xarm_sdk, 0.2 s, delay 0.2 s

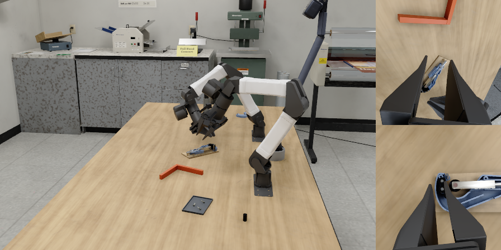R 290 -54 80, -48 46 -75, 67 74 3, 17. L 313 237 173, 43 -24 -87, 81 -32 49, 30. Camera 153 1757 693, 13 -95 -30, -99 -14 0
right.set_servo_cartesian([290.0, -54.1, 79.9, 177.6, -41.6, 139.4])
right.set_gripper_position(188)
left.set_servo_cartesian([312.6, 237.1, 173.0, 150.5, 3.1, 66.9])
left.set_gripper_position(337)

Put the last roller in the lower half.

right.set_servo_cartesian([281.3, -65.0, 96.6, 166.2, -37.0, 154.9])
left.set_servo_cartesian([337.8, 320.1, 145.3, 153.3, -6.8, 80.7])
